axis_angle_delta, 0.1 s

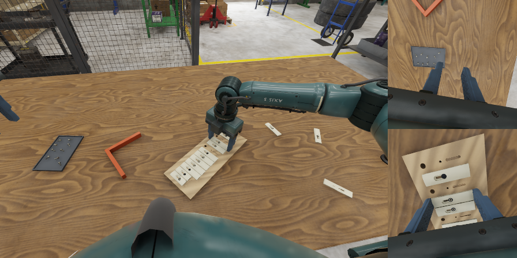R 473 -170 24, 0 0 -100, -80 -60 0, 72. L 422 335 245, 0 -1 -100, -94 35 0, 34. Base. Camera 108 -13 487, 68 -12 -72, -17 -99 0

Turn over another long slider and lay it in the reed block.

right position: 0.1 0.0 -0.1; gripper: 8.7
left position: 0.0 0.0 0.0
base: 0.0 0.0 0.0
